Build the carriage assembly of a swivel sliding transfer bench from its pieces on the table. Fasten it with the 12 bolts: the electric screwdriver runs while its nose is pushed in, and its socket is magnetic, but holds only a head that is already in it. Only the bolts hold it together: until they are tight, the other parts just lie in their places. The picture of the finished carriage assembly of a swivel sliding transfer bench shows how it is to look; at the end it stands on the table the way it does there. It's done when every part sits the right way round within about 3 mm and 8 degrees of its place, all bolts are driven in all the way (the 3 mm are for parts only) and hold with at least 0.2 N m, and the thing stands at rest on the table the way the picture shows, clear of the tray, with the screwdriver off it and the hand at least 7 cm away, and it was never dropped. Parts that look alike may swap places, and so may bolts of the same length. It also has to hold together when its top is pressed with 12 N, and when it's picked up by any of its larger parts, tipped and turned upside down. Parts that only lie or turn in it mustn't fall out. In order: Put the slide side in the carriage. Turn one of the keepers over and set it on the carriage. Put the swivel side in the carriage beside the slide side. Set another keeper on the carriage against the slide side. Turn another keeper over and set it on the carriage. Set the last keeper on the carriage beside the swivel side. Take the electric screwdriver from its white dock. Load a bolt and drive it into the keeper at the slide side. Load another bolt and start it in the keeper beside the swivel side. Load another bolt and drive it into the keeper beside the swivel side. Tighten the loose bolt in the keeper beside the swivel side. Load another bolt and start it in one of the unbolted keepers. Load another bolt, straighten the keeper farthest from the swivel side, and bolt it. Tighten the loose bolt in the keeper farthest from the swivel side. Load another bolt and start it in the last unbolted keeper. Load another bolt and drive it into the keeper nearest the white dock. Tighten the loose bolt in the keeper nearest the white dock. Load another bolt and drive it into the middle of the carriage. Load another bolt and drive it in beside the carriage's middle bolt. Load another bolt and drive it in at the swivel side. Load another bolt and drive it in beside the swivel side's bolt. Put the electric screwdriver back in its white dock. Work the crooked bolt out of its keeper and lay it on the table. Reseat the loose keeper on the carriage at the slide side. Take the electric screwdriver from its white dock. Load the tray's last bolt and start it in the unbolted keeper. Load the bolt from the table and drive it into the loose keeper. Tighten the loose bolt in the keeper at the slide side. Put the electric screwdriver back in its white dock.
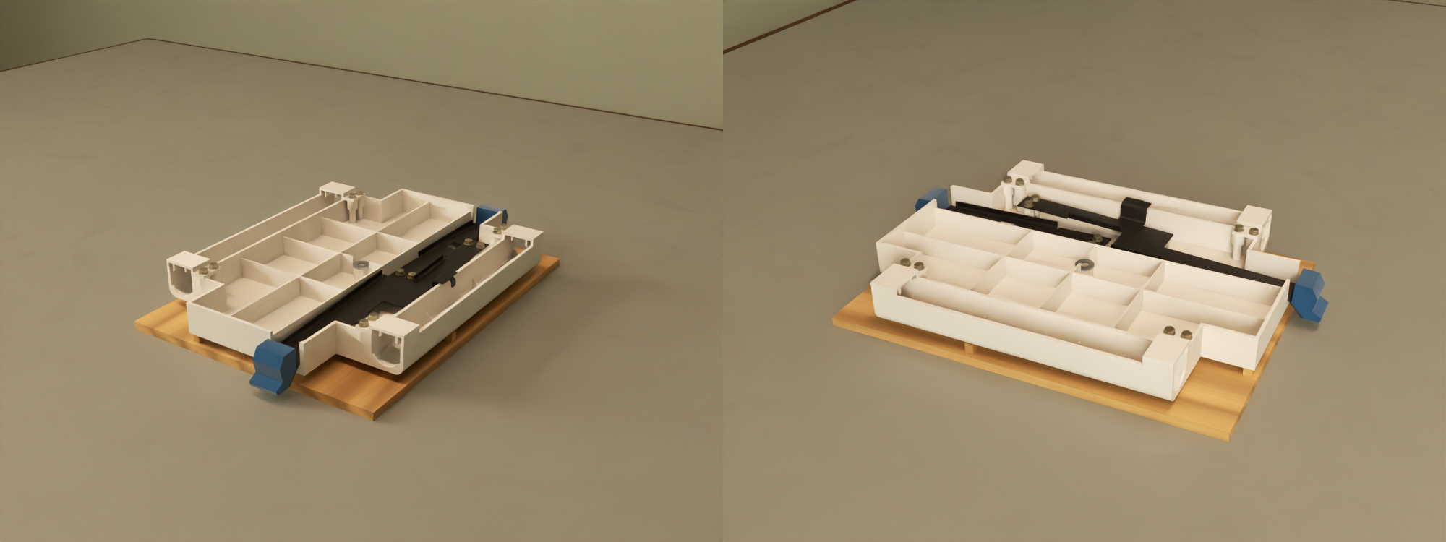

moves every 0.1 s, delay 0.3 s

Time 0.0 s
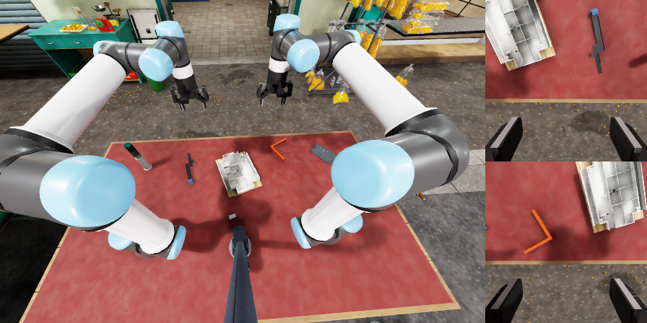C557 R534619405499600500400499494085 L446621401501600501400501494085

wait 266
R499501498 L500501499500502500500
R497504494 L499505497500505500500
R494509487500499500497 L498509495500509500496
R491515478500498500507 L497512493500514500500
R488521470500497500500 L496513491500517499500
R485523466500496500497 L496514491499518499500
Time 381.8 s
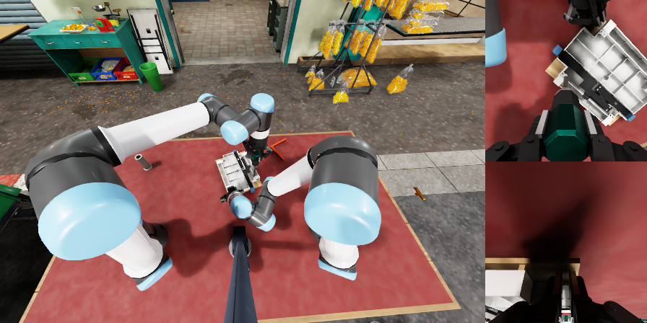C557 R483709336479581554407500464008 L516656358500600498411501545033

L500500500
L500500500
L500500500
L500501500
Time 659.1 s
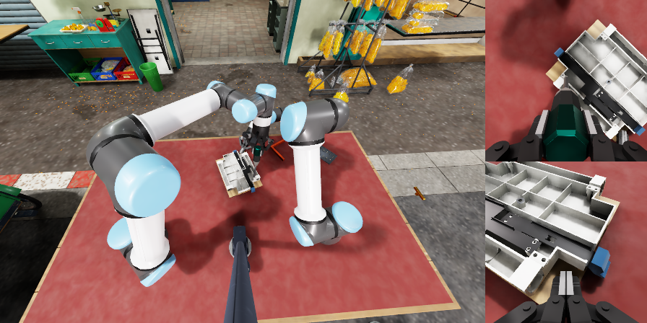C557 R499709407452564440422500562000 L518661368495597475409506541033

L503498506
L503500505
L501500503
hold
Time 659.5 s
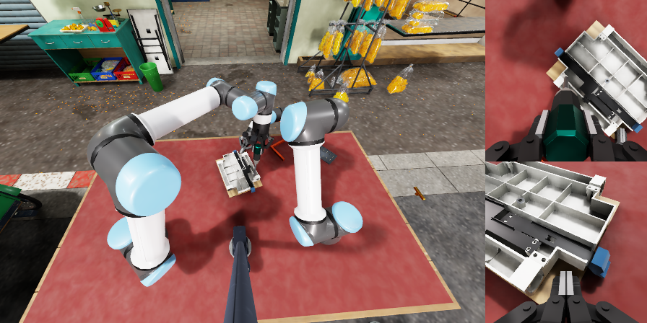C557 R499709407452564440422500562000 L519658370495597475409506541033

L500499500
hold
hold
hold
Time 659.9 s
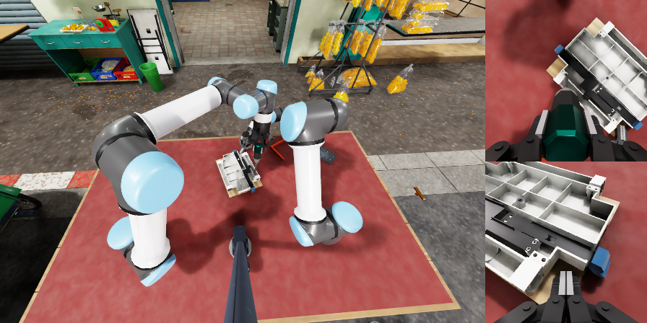C557 R499709407452564440422500562000 L519658371495597475409506541033

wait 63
R499504499 L500495500
R500503499501500500506 L500489500
R500502500 L500481501
R500501500500500499500 L500475501
R499496500 L496472499501501500500
R499488499 L490473496501503499500
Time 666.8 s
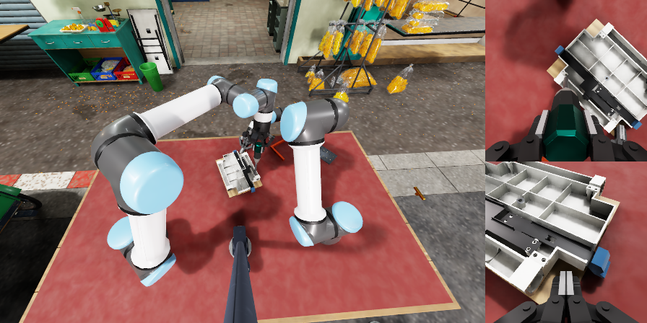C557 R499709407452564440422500562012 L519654371495597475409506541033

R500475499 L479482491503506499500
R501464499 L467493486505509498500
R503461493503502497505 L460498484506511497500
R506466483506504494500 L458499484506512497500
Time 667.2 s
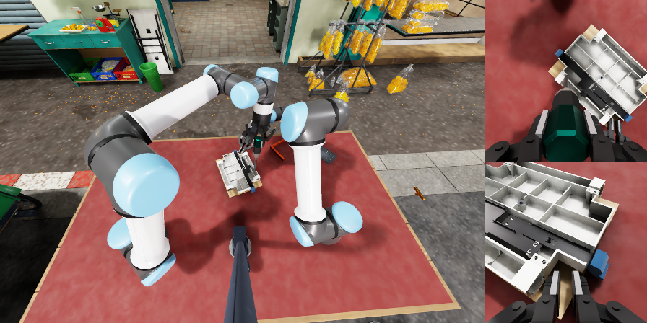C557 R499706407453564440422500562012 L516644370495597477410506544033

R508476474508507491500 L456499483507512498500
R510489470510509489500 L457498483507511498500
R511498468510509488500 L461498485506510498500
R511499468510509488505 L465497486505510499500
